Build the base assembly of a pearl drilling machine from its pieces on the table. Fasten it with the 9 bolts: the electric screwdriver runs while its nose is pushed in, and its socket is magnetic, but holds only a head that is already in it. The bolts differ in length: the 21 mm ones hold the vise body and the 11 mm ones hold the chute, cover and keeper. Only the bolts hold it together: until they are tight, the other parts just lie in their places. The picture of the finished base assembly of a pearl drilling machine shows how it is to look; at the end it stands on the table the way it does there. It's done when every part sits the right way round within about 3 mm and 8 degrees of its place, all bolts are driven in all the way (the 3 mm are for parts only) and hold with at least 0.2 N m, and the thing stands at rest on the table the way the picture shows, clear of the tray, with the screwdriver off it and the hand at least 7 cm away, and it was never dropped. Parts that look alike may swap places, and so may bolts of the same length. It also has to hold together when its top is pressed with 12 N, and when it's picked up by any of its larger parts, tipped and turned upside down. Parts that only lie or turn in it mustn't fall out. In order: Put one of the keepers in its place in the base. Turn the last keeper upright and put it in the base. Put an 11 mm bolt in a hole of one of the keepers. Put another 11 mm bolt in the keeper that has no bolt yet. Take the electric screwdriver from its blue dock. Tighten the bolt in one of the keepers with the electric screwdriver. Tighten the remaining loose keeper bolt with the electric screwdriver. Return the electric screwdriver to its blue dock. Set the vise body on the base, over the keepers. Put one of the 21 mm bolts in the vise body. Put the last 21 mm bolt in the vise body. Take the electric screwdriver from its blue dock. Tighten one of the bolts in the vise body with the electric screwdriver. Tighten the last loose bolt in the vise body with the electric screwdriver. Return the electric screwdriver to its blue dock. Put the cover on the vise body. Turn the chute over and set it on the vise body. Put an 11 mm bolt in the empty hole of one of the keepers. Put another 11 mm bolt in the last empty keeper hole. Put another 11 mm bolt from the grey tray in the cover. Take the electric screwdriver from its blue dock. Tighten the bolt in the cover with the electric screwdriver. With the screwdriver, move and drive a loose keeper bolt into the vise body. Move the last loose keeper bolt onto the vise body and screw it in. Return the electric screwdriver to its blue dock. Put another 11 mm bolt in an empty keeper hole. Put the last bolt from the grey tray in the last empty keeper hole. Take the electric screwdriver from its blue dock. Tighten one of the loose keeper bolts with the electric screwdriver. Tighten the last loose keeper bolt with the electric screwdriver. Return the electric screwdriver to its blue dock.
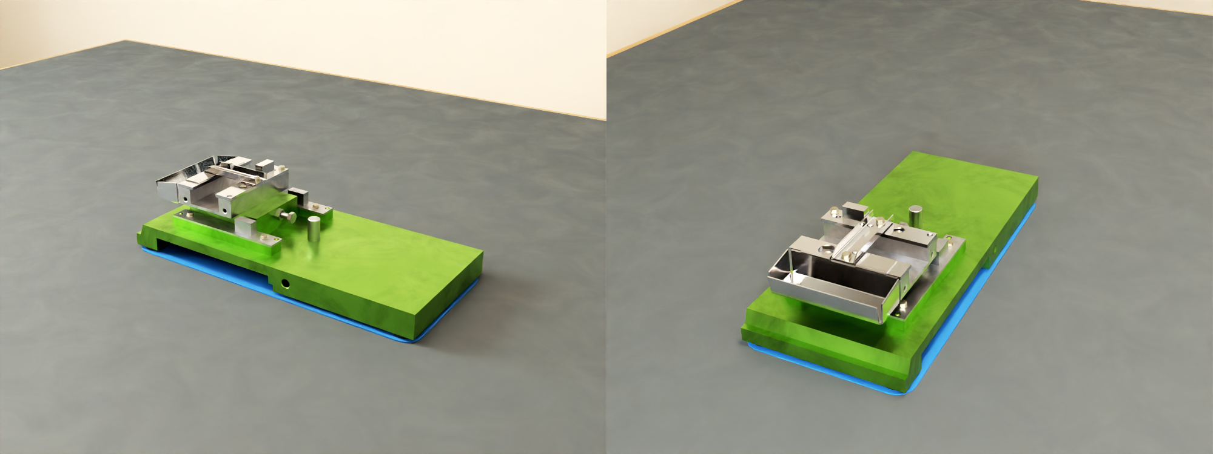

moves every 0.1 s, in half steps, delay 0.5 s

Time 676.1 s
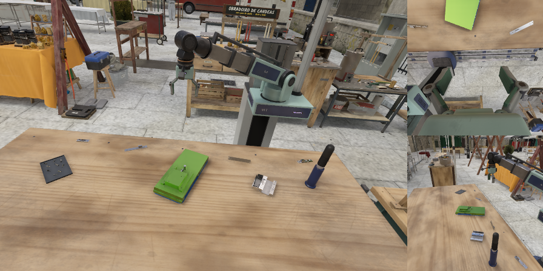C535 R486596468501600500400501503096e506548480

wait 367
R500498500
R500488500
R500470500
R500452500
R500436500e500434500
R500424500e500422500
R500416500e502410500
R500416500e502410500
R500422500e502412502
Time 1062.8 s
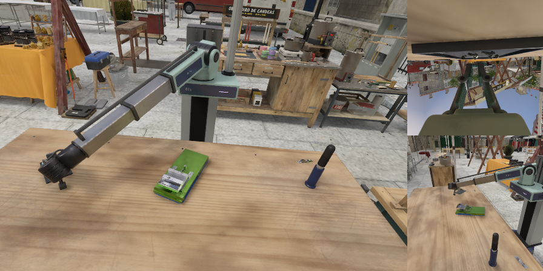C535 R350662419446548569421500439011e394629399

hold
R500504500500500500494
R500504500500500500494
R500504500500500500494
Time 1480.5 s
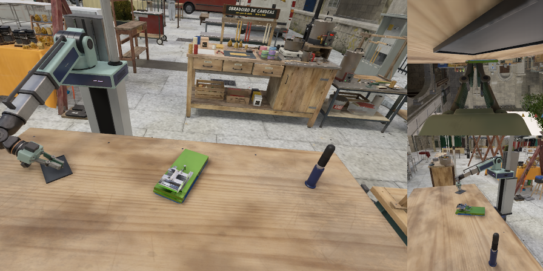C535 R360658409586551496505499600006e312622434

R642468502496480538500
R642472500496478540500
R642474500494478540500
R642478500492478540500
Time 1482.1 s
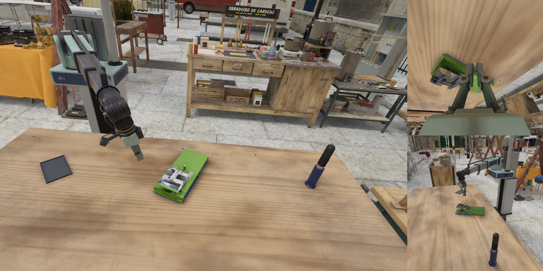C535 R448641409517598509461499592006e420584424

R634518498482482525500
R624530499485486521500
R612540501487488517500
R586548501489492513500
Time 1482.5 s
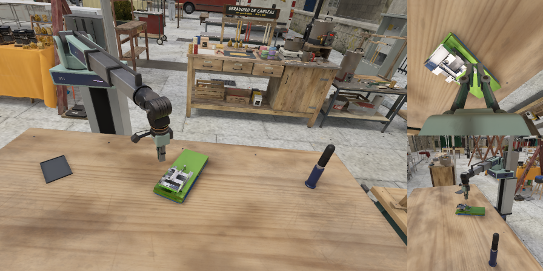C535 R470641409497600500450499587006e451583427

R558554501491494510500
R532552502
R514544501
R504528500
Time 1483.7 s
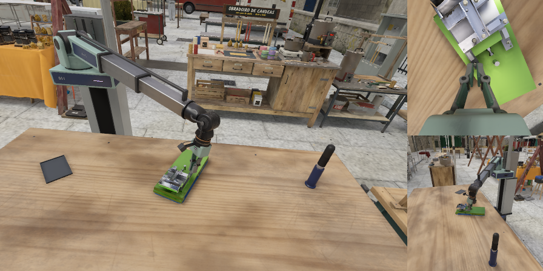C535 R501655409479597485440499580006e493597433

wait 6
R500502502
R498506504
R498508504
hold
R500506500
R500506500
R500508500
hold
hold
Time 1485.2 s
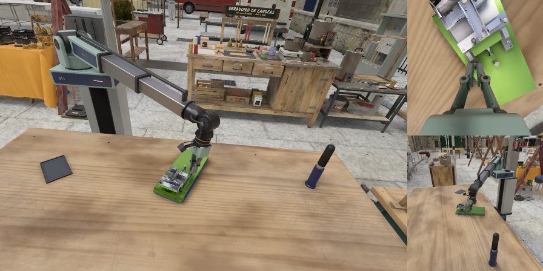C535 R501655410479597485440499580006e493598433

hold
hold
hold
hold
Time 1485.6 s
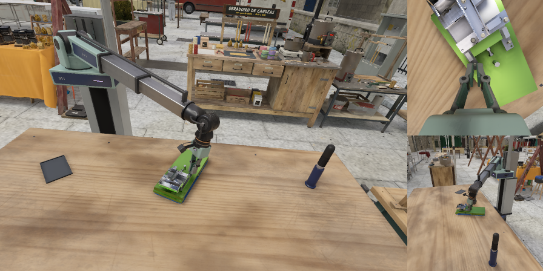C535 R501656410479597485440499580006e493599433

hold
hold
hold
hold
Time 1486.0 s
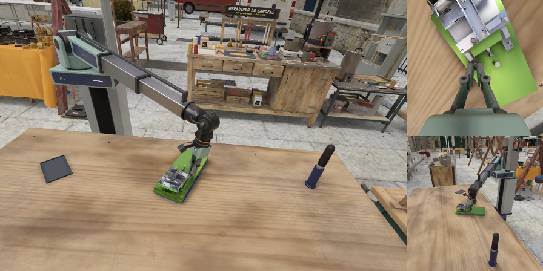C535 R501656410479597485440499580006e493599433

hold
hold
R502502502
hold
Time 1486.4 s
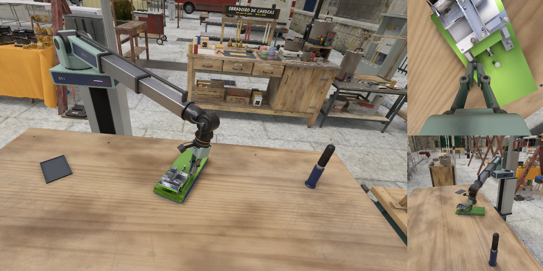C535 R501656410479597485440499580006e493599433

hold
hold
R500502502
R498504502
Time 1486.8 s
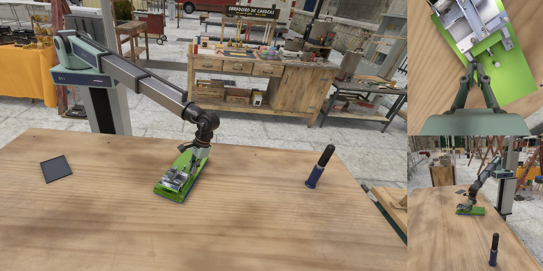C535 R501656410479597485440499580006e493599433

hold
R496504502
R496506500
R494504500
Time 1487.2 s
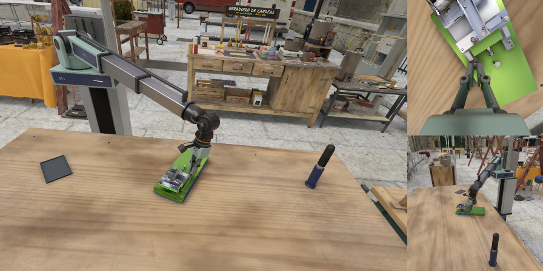C535 R501656410479597485440499580006e493599433

R494504498
hold
R496500498500500502500
hold
R498502498
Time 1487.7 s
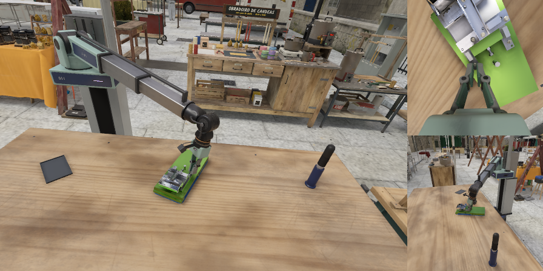C535 R501656410479597485440500580006e493599433

R498504498
hold
R500504498
R500504500
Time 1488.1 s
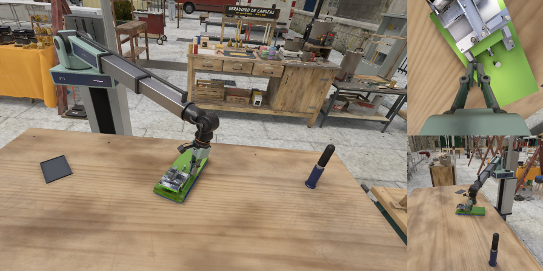C535 R501657410480597485440500580006e493599433

hold
R500506500
hold
R498504500
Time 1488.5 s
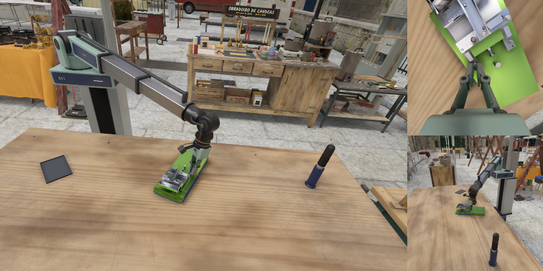C535 R501657410479597485440499580006e493600433

hold
R496504498
hold
R498502500
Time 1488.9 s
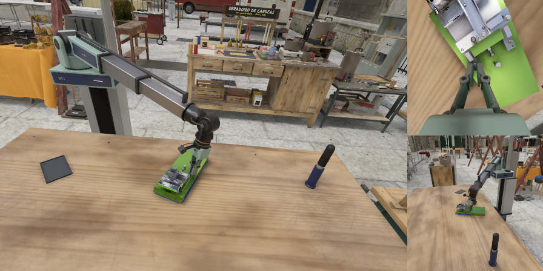C535 R501657410479597485440499580006e493600433

hold
hold
R498504500
hold
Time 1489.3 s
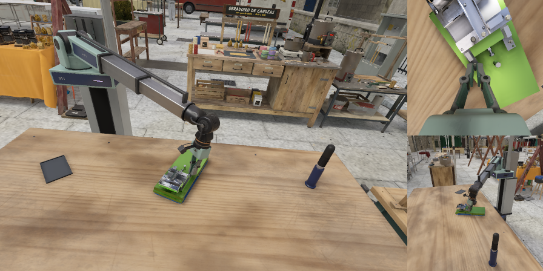C535 R501658410479597485440499580006e493600433

hold
hold
hold
hold
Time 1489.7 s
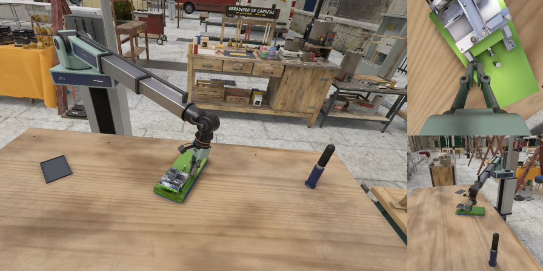C535 R501658410479597485440499580006e493600433

hold
hold
hold
hold
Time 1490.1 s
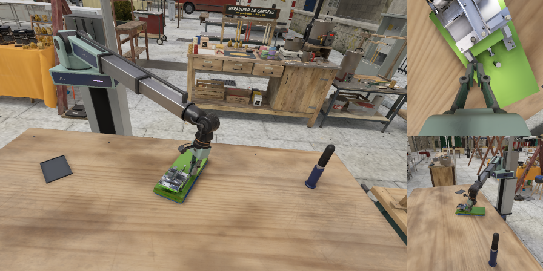C535 R501658410479597485440499580006e493600433

hold
hold
hold
hold
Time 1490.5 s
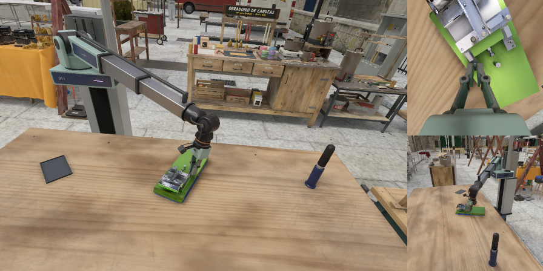C535 R501658410479597485440499580006e493600433

hold
hold
hold
hold
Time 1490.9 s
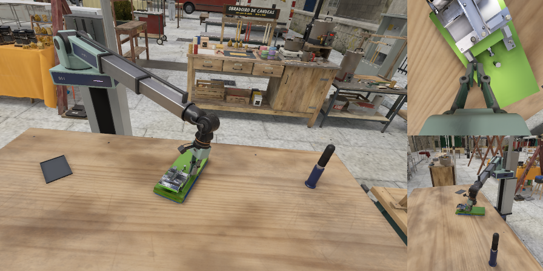C535 R501658410479597485440499580006e493600433

hold
hold
hold
hold
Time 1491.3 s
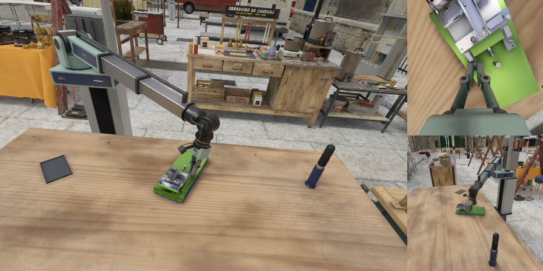C535 R501658410479597485440499580006e493600433

hold
hold
hold
hold
hold
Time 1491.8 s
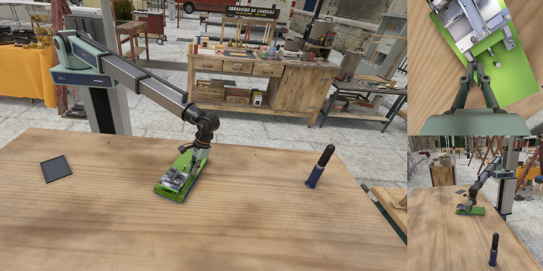C535 R501658410479597485440499580006e493600433

hold
hold
hold
hold
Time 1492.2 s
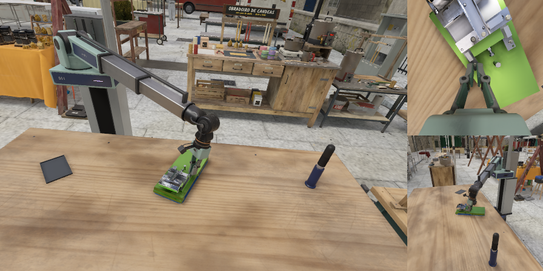C535 R501658410479597485440499580006e493600433

hold
hold
hold
hold
hold
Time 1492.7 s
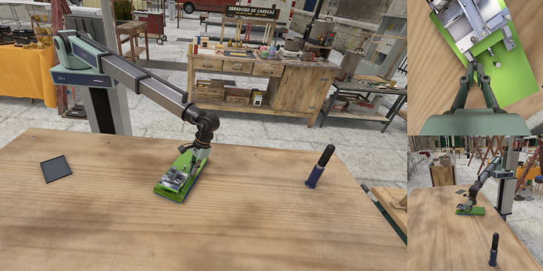C535 R501658410479597485440499580006e493600433

hold
hold
hold
hold
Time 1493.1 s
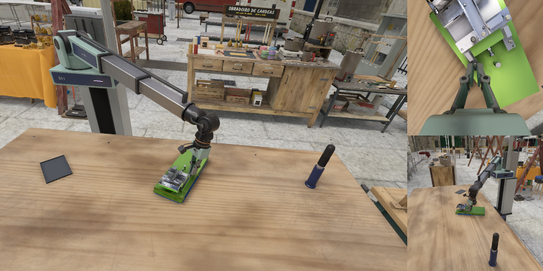C535 R501658410479597485440499580006e493600433

hold
hold
hold
hold
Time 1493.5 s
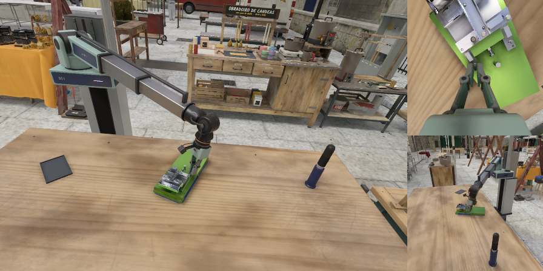C535 R501658410479597485440499580006e493600433

hold
hold
hold
hold
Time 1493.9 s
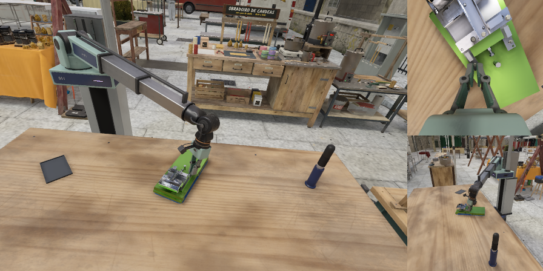C535 R501658410479597485440499580006e493600433

hold
hold
hold
hold
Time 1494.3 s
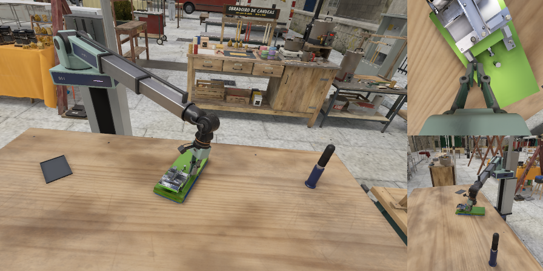C535 R501658410479597485440499580006e493600433

hold
hold
hold
hold
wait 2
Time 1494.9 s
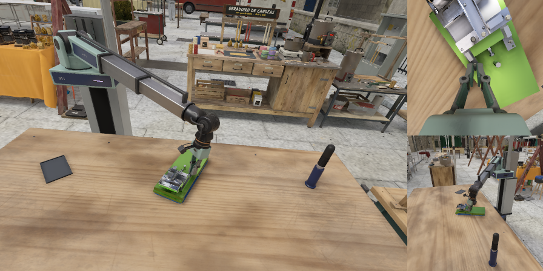C535 R501658410479597485440499580006e493600433

hold
hold
hold
hold
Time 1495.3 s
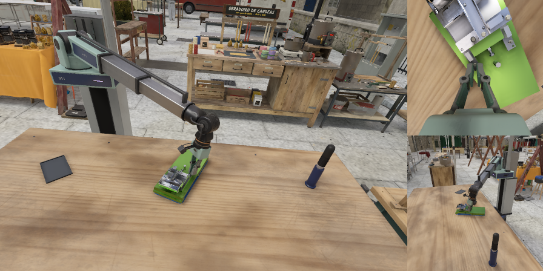C535 R501658410479597485440499580006e493600433

hold
hold
hold
hold
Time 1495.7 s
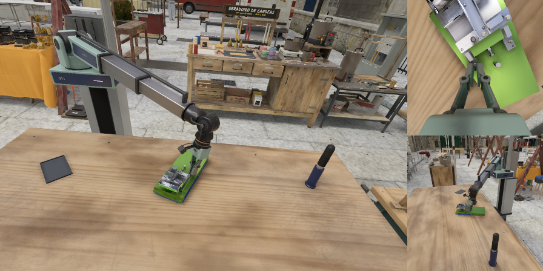C535 R501658410479597485440499580006e493600433

hold
hold
hold
hold
hold
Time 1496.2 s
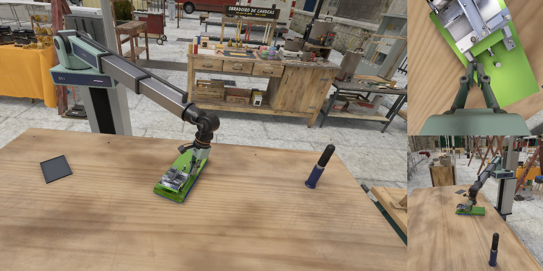C535 R501658410479597485440499580006e493600433

hold
hold
hold
hold
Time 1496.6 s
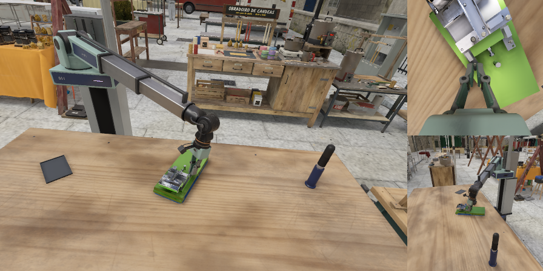C535 R501658410479597485440499580006e493600433

hold
hold
hold
hold
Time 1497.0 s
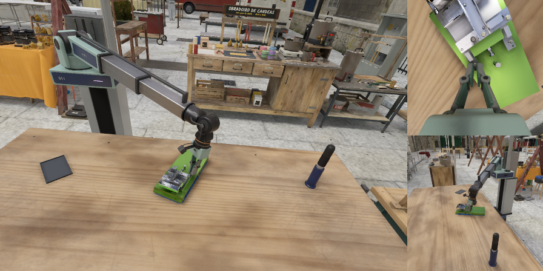C535 R501658410479597485440499580006e493600433

hold
hold
hold
hold
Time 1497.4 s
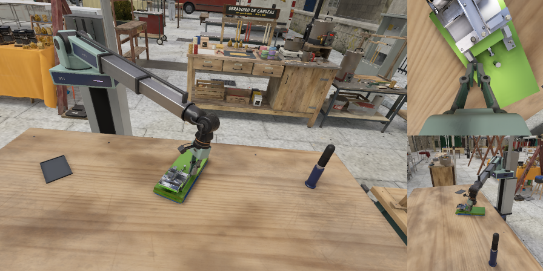C535 R501658410479597485440499580006e493600433

hold
hold
hold
hold
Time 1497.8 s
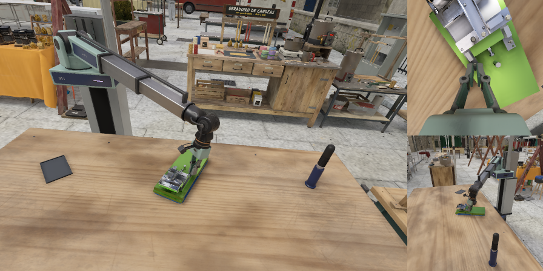C535 R501658410479597485440499580006e493600433

hold
hold
hold
hold
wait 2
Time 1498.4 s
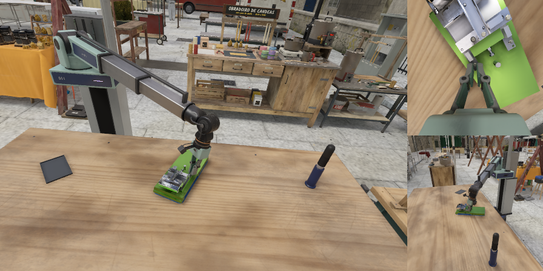C535 R501658410479597485440499580006e493600433

hold
hold
hold
hold
hold
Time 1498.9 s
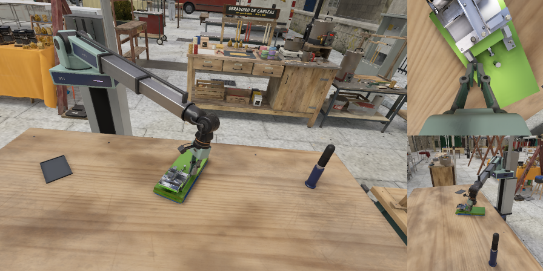C535 R501658410479597485440499580006e493600433

hold
hold
hold
hold
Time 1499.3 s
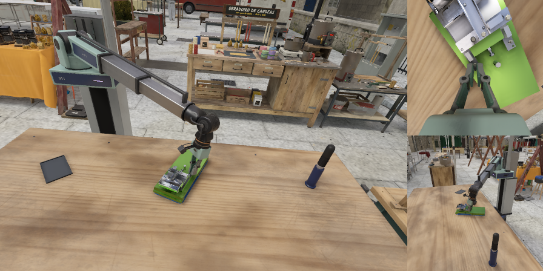C535 R501658410479597485440499580006e493600433

hold
hold
hold
hold
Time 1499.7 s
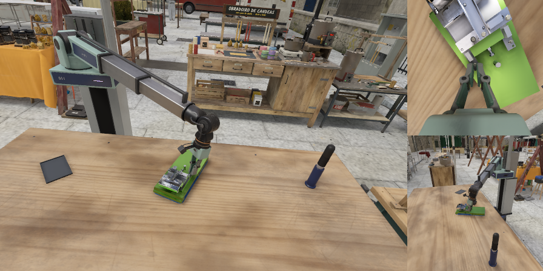C535 R501658410479597485440499580006e493600433

R498502500
R500500500500500500514
R500500502500500500505
hold
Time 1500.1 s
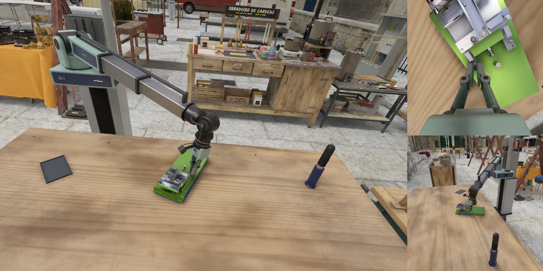C535 R501658410479597485440499580006e493600433

hold
hold
R500492500
R500480500
